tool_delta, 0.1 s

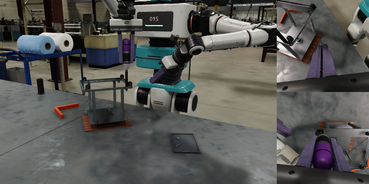R -51 154 991, 0 100 -1, -99 0 -16, 33. L 69 251 1030, -54 65 53, 70 0 72, 2. Base. Camera 459, 0 29 96, 100 0 0

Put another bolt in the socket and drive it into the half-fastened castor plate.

R499500507500499501490 L500500500500500500498 B500500500
